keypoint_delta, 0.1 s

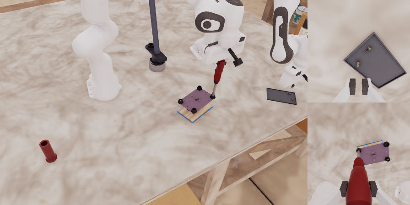R 296 671 932, 0 100 0, -88 0 -48, 37. L 732 885 1033, 0 100 0, -87 0 -50, 11. Camera 1705, 0 70 72, 100 0 0

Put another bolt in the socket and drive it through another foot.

R499503500492499495509500505 L500500500
